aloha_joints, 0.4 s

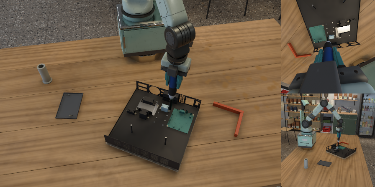R joints 5 34 19 110 -16 39 55, 446 40 208, -1 0 -100, -53 -85 1, 32. Camera 1050 -164 892, -64 8 -76, 15 99 -2
[0.095, 0.594, 0.323, 1.925, -0.282, 0.676, 0.964, 0.34]

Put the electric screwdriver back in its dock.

[0.117, 0.538, 0.340, 1.916, -0.251, 0.737, 0.941, 0.01]
